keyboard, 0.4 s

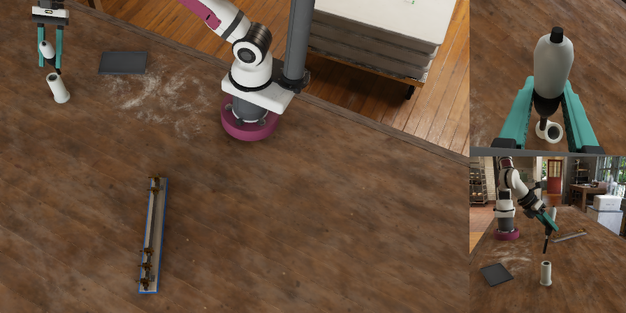R -489 880 876, -12 75 -65, -98 -18 -2, 29. Camera 1848, -1 84 55, 100 1 0

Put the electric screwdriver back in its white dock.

> a41 r3 w36 k16 e38 x29
